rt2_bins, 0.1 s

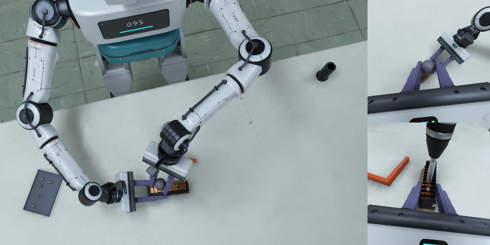R 596 -33 28, 8 83 -56, 99 -11 -1, 39. L 599 -32 194, 34 -28 -90, -63 -78 1, 35. Base. Camera 727 7 1278, -27 7 -96, 22 97 1

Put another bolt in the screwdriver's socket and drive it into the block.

0 128 128 128 128 128 128 198 128 128 127 129 127 128 203 128 128 128
